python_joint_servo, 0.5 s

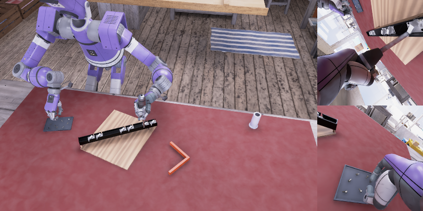R joints 77 29 -65 120 20 -96 72, 480 -40 42, -1 2 -100, 100 -3 -1, 3, tips 18 34 107, 18 61 108, 7 43 74, -10 40 66. L joints 19 46 35 104 99 -53 -138, 519 453 176, 96 20 -19, -17 97 16, 0, tips 37 -65 102, 19 -35 71, 5 -35 70, -9 -31 66. Torso joints 358. Base. Camera 1317 710 1082, -70 -15 -70, -21 98 -1
right.servo_j([1.337, 0.510, -1.137, 2.094, 0.346, -1.682, 1.249])
right.gripper.move(0.003)
right.move_thumb(0.018, 0.034, 0.107)
right.move_index(0.018, 0.061, 0.108)
right.move_middle(0.007, 0.043, 0.074)
right.move_ring(-0.010, 0.040, 0.066)
left.servo_j([0.326, 0.796, 0.609, 1.811, 1.734, -0.927, -2.415])
left.gripper.move(0.000)
left.move_thumb(0.037, -0.065, 0.102)
left.move_index(0.019, -0.035, 0.071)
left.move_middle(0.005, -0.035, 0.070)
left.move_ring(-0.009, -0.031, 0.066)
torso.move(0.358)
base.move(0.000, 0.000, 0.000)

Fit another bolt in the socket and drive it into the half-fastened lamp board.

right.servo_j([1.311, 0.408, -1.127, 2.061, 0.252, -1.899, 1.431])
right.move_index(0.018, 0.060, 0.108)
left.servo_j([0.326, 0.800, 0.608, 1.811, 1.733, -0.928, -2.409])
left.move_thumb(0.034, -0.072, 0.099)
left.move_index(0.021, -0.043, 0.054)
left.move_middle(0.006, -0.043, 0.056)
left.move_ring(-0.010, -0.043, 0.050)
